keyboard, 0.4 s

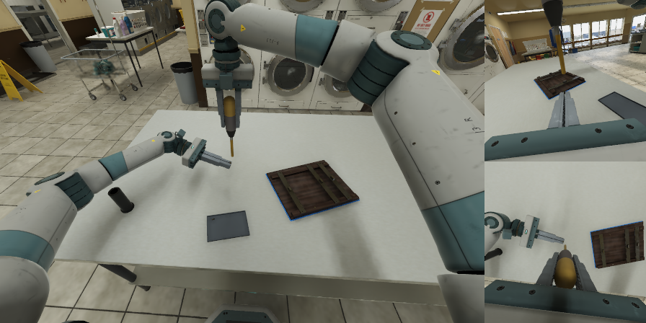R -37 306 492, 0 100 -1, 100 0 -6, 35. L -57 506 502, 94 26 -23, -24 0 -97, 2. Base. Camera 619, 0 70 72, 100 0 0

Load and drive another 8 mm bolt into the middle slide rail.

R> a1 f5 x10 L> x2
